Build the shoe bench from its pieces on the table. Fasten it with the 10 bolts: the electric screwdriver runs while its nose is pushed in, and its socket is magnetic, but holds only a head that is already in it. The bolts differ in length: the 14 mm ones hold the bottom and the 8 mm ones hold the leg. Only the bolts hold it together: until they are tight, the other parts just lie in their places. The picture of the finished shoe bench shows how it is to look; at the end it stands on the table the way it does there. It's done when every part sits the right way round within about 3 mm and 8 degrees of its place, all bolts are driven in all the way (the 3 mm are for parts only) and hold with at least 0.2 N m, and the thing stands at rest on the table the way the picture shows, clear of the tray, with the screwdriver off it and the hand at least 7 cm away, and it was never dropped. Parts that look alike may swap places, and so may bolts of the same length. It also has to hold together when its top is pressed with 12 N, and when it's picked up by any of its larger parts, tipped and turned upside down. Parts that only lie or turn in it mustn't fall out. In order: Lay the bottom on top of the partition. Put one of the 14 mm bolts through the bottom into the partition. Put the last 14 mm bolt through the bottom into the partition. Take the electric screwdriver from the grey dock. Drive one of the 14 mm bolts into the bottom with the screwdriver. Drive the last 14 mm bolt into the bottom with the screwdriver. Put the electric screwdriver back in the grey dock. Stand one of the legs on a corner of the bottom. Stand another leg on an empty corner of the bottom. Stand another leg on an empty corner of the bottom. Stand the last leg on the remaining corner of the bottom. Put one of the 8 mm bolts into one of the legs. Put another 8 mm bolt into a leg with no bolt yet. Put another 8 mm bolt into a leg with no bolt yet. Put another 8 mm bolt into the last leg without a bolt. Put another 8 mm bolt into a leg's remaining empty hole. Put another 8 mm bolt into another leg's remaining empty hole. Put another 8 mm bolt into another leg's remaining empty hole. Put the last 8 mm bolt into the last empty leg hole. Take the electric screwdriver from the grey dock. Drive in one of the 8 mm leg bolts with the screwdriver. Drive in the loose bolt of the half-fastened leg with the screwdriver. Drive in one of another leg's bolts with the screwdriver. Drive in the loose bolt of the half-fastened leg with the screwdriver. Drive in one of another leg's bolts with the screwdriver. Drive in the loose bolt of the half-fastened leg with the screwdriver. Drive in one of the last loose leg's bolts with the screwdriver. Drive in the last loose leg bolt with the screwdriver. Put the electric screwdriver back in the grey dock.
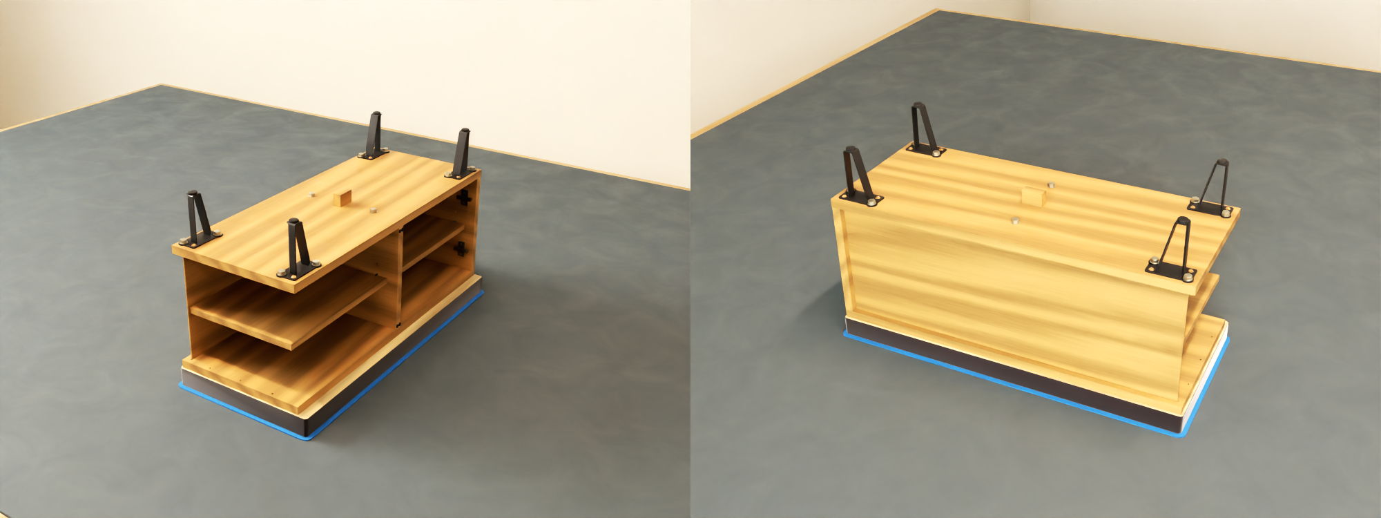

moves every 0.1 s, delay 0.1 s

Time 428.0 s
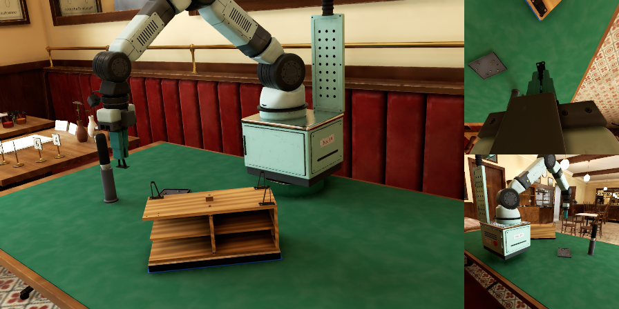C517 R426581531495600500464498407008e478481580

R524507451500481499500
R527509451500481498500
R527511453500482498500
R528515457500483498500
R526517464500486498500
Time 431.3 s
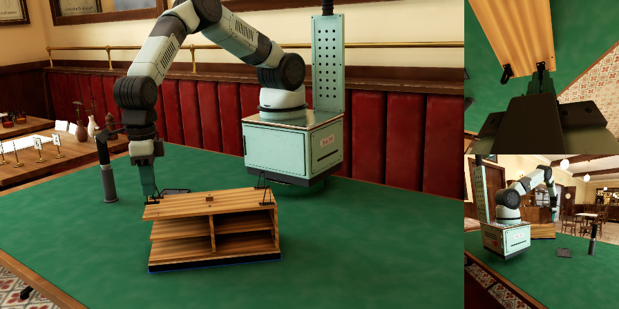C517 R446592499500600500507500400008e479494561

R501509488
R500508492
hold
hold
R500500500
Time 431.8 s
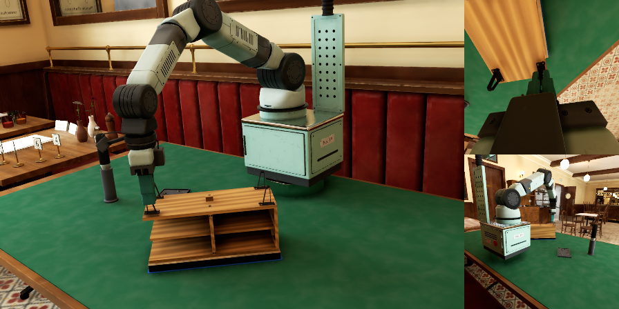C517 R447596494500600500507500400008e479498558

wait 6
R500501500
R500503500
R500503500
R500503500
R500503500
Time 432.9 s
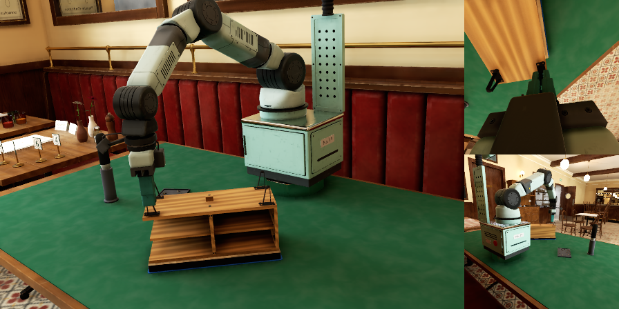C517 R447597494500600500507500400008e479499558

R500504500
R500504500
R500500500
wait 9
R500500500500500500524
hold
hold
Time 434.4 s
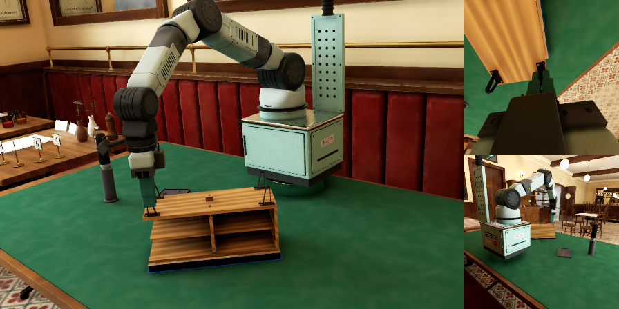C517 R447597494500600500507500400010e479499558

hold
hold
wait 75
R500499500
R500491500
R499481502501501500496
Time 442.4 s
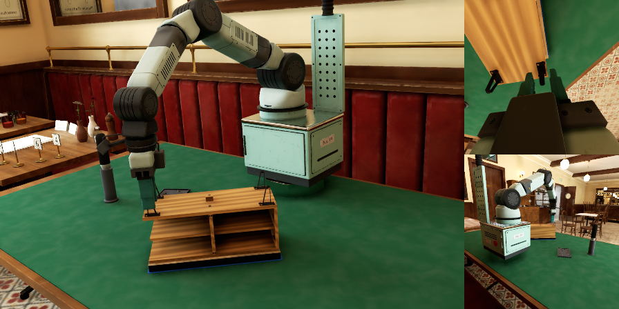C517 R447596495500600500507500400032e479498558

R493475516505504504500
R487474533509508508500
R482475546513512512506
R480479552514514514500
R481483554515515516500
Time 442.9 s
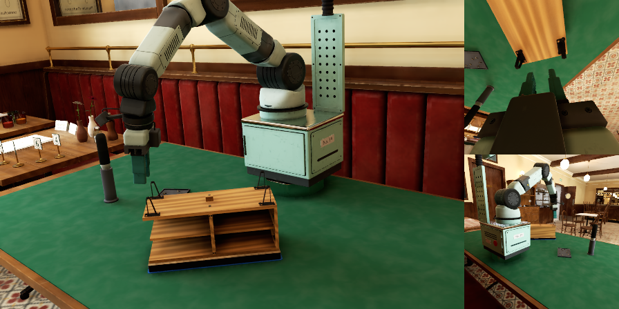C517 R439583512485597517489515402028e486486562

R483486555515515517500
R485491556514516517500
R487496558513516518500
R490501558513516517500
R494506558513516517500
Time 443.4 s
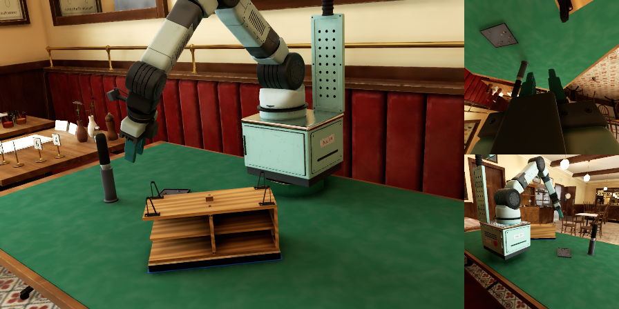C517 R430579541465582545455527415028e494480562

R496511557512515517500
R497516555510515517500
R499521552509514515500
R502525551509514514500
R504528546507512513500
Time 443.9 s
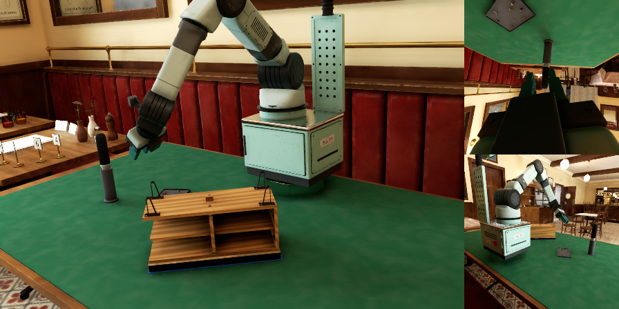C517 R428589570459561568427522435028e495488554

R505531544506511512500
R507535541504511511500
R508538537503511510500
R510539533502510508500
R511541533501509507500
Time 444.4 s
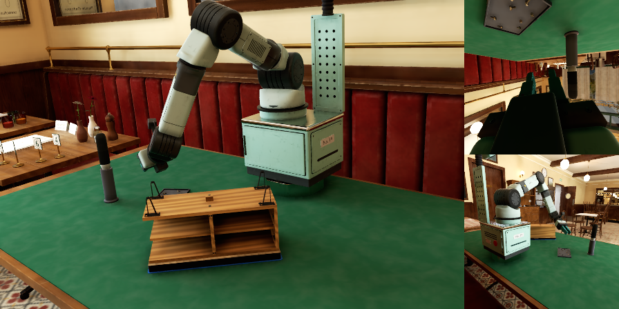C517 R430608591463548579412510453028e490507544

R510542529499508506500
R509544526498507506500
R507536519497505504500
R506526513497503502500
R504514506498502501500
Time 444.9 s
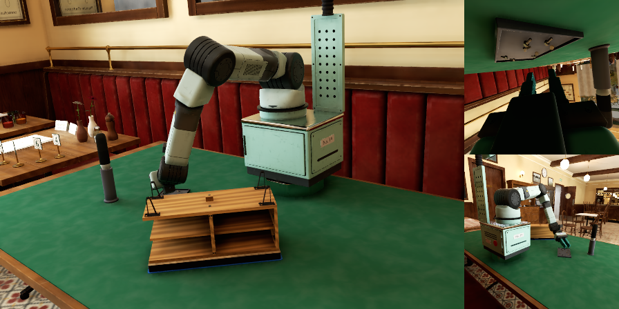C517 R434627604468548581407501463028e485525541

hold
R500501500
hold
R500500500
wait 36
R500500500500500500483
R500501500
R499502500
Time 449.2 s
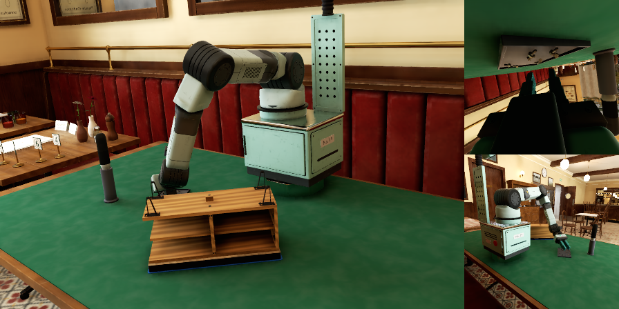C517 R434628604468549581407500464028e485526541

R499504500
R499504500
R499505500
R499505500
R499505500
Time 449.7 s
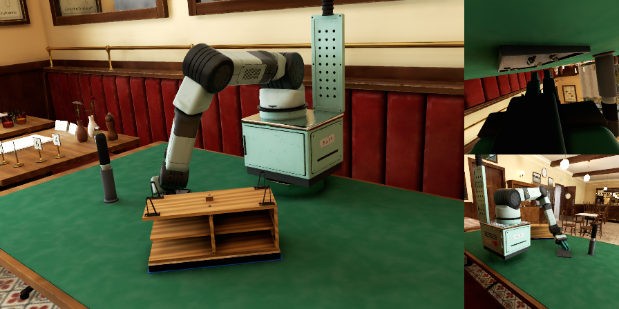C517 R434631604468549581407500464011e484529541

R499504500
R499504500
R500505500
R500504500
hold
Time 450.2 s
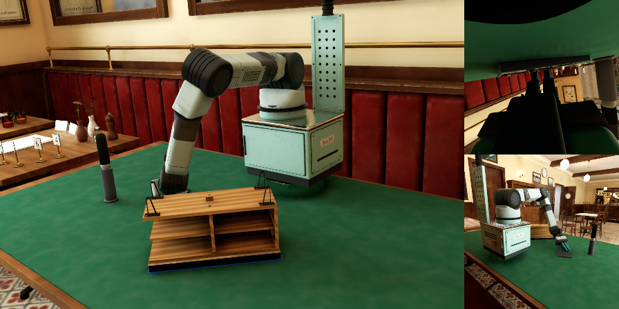C517 R434633604468549581407500464011e484531541

hold
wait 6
R500501500
hold
R500502500
R500503500
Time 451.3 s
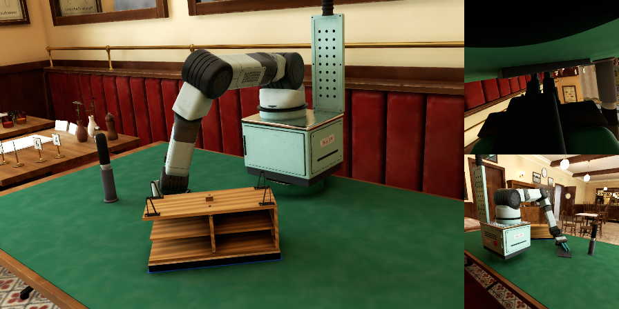C517 R434634604468549581407500464011e484531541

R500503500
R500500500
hold
hold
hold
hold
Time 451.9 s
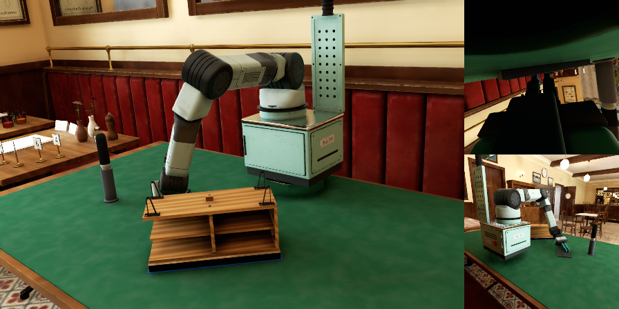C517 R434634604468549581407500464011e483531541

hold
hold
hold
hold
hold
R501500500500500500497
hold
hold
R500500500500500500497
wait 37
R500496499
R501489496499500499500
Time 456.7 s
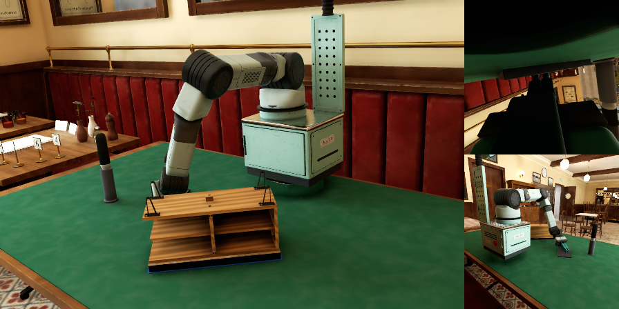C517 R434634604468549581407500463006e484531541

R504483485494498498500
R508481469488495495500
R513480457484494494500
R517480453483493494500
R520480453483493493500
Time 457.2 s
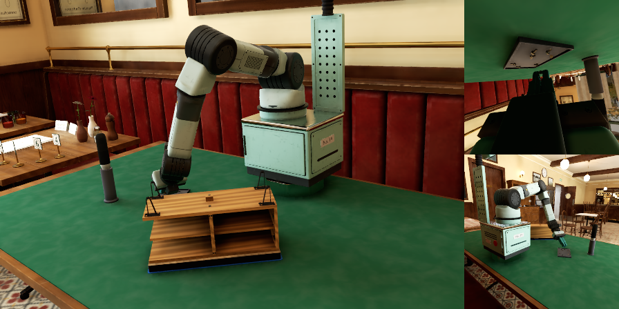C517 R439624590467564569410500457006e490509543

R522479452483493493500
R524479453483493493500
R528480454483493492500
R530480456484493492500
R530480459485494492500
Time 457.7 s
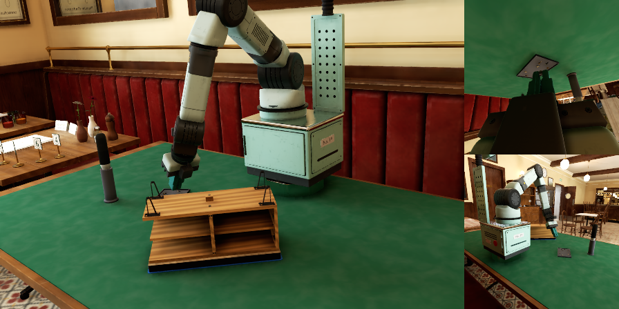C517 R453613566470586541416497445006e497485555

R533480458485494491500
R535480459485494490500
R537480460486494489500
R539480461486494489500
R540482462487494489500
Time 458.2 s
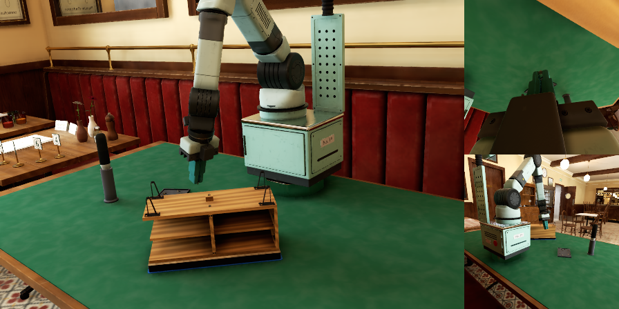C517 R473602545484598515423497436006e500471570

R541484465488494489500
R542486466488495489500
R542488469488495489500
R537491473490496490500
R527495478492498493500
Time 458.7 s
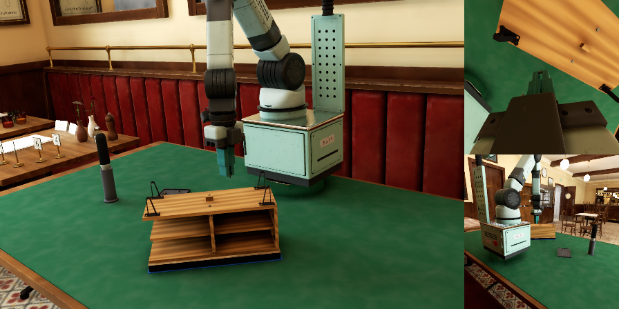C517 R495594528503600493429497429006e500467577

R516499486495499496500
R507500494
hold
hold
hold
hold
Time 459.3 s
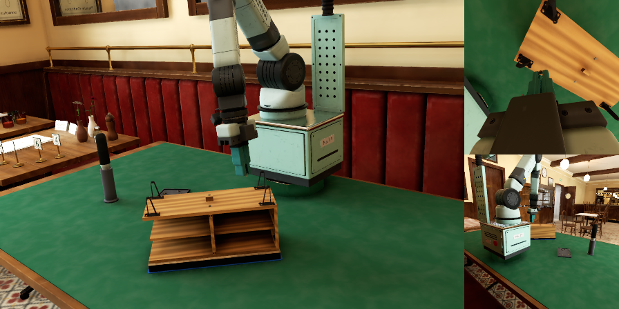C517 R501593524508599488430497428006e499468577

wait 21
R503502502
R507506505
R510511508
R510515509
R509516507
R506514503
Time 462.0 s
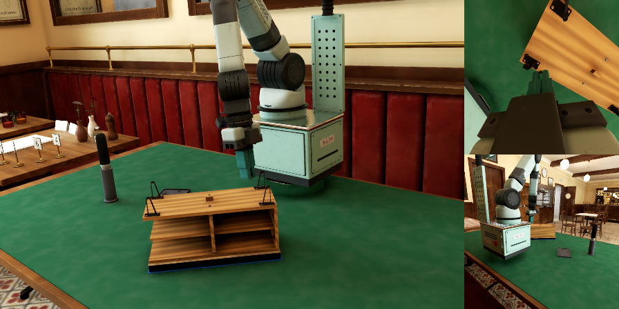C517 R505598527508599488430497428006e500469573

R503510501
R501506500
R500503500
R500502500
R500502500
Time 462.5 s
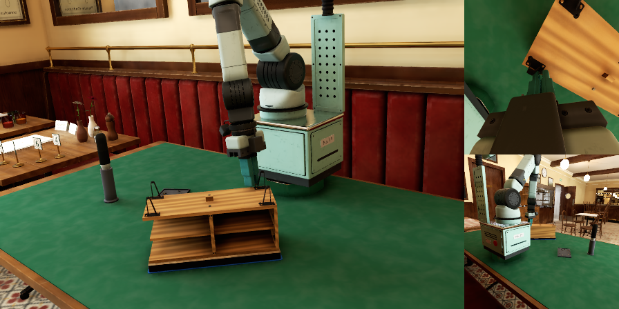C517 R506602528508599488430497428006e500471570

R500502500
hold
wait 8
R500500500500500500490
R500501500
hold
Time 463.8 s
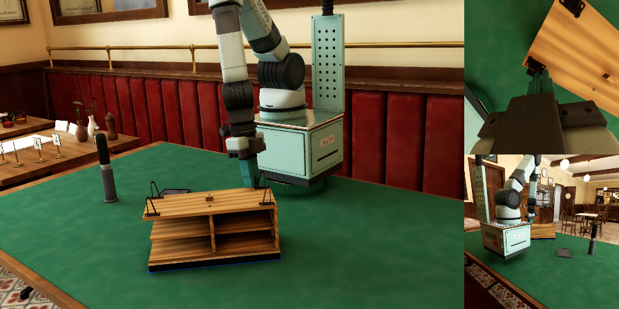C517 R506603528508599488430497428006e500471570

hold
R500500500500500500516
hold
hold
R500501500
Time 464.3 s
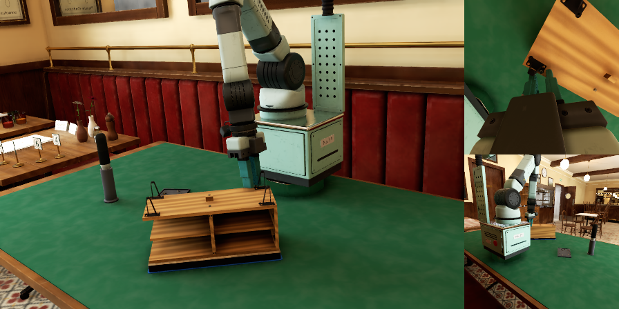C517 R506603528508599488430496428022e500471570

hold
hold
hold
hold
hold
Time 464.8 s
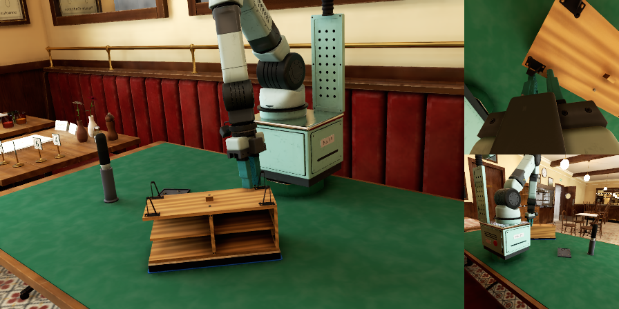C517 R506603528508599487430496428022e500471570

hold
hold
hold
hold
hold
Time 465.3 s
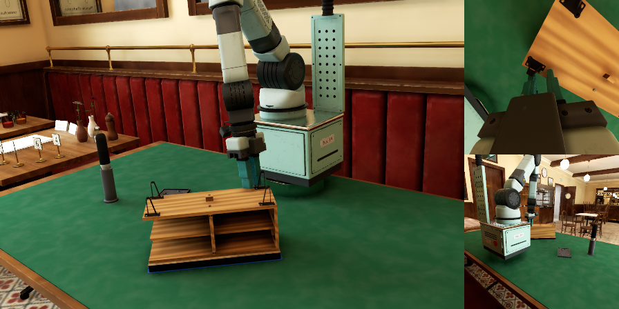C517 R506603528508599487430496428022e500471570

hold
hold
hold
hold
hold
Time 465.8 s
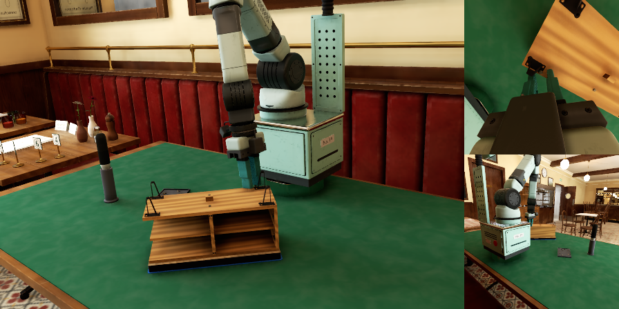C517 R506603528508599487430496428022e500471570

hold
hold
hold
hold
hold
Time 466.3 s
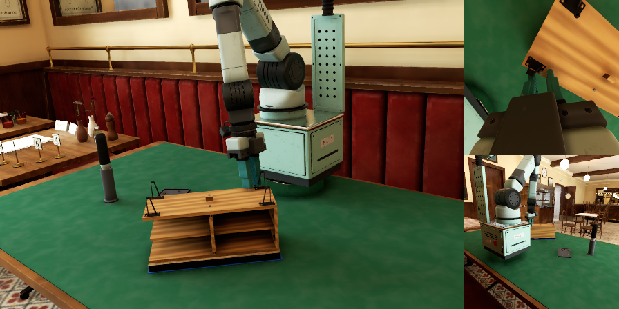C517 R506603528508599487430496428022e500471570

hold
hold
hold
hold
hold
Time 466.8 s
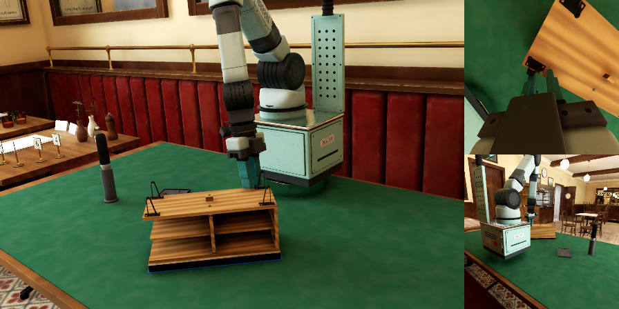C517 R506603528508599487430496428022e500471570

hold
hold
hold
hold
hold
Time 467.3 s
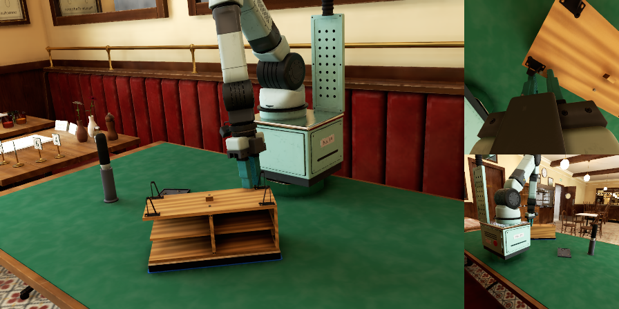C517 R506603528508599487430496428022e500471570

hold
hold
hold
hold
hold
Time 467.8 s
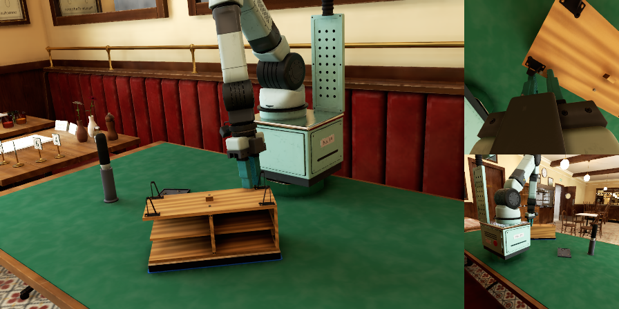C517 R506603528508599487430496428022e500471570

hold
hold
hold
hold
hold
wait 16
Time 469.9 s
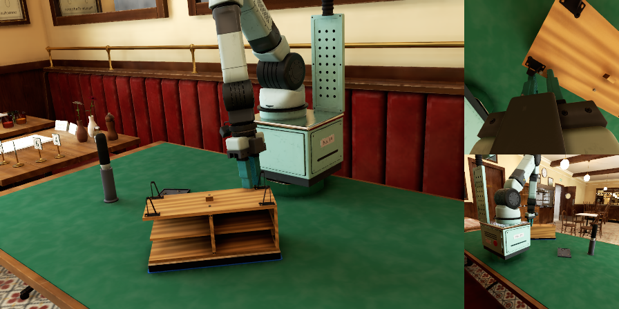C517 R506603528508599487430496428022e500471570

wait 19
R499493501
R498484503500500500506
R495471506500500501500
R490460509502500503500
R480459515504499508500
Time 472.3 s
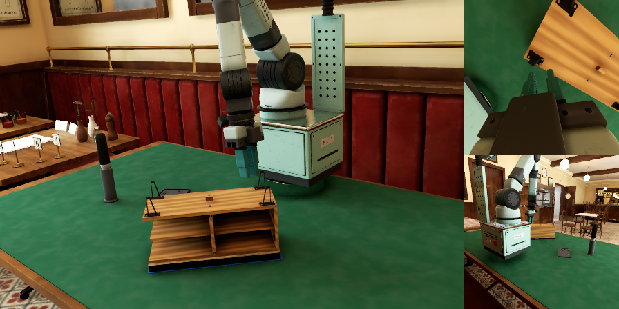C517 R504592530506599488430496428028e503464580

R469462520507497513500
R460471525509496517500
R456480528511496520500
R453491530513496521500
R451500531514497520500
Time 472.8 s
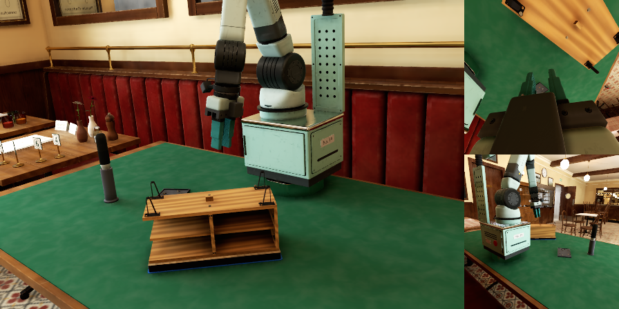C517 R483578543474597503438486423028e515457588

R453509531515498519500
R456516532515499517500
R458522533515500515500
R460525534515501514500
R464527532513502512500
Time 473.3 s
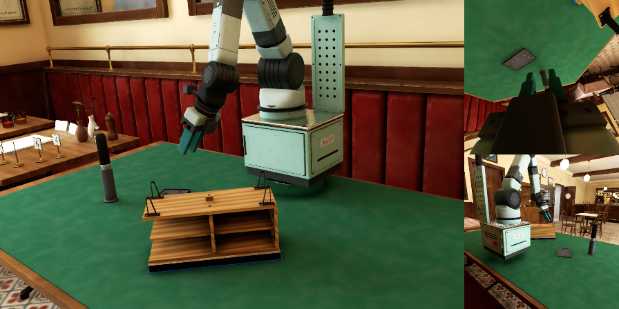C517 R459587558448581525443488419028e508465574

R466531533513503511500e471535465
R469534533513504509500
R472536534512504508500
R476535533511504507500
R478534533510505506500
